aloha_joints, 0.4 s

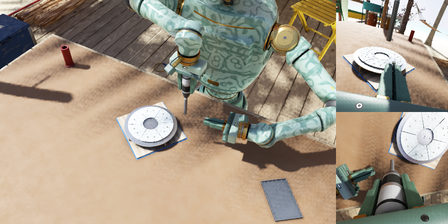R joints 138 5 -102 81 158 -106 104, 495 23 280, 0 0 -100, 1 -100 0, 33. L joints 58 63 -68 114 -28 37 -113, 467 105 120, 15 -99 -7, -99 -15 0, 2. Torso joints 201. Base. Camera 1157 340 976, -57 -34 -75, -51 86 0
[1.010, 1.094, -1.190, 1.986, -0.485, 0.651, -1.969, 0.02, 2.409, 0.094, -1.787, 1.411, 2.755, -1.856, 1.816, 0.30, 0.201, 0.000, 0.000, 0.000]

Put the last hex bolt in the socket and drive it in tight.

[1.043, 1.024, -1.224, 1.986, -0.515, 0.571, -1.901, 0.05, 2.410, -0.015, -1.776, 1.335, 2.766, -1.843, 1.844, 0.21, 0.201, 0.000, 0.000, 0.000]
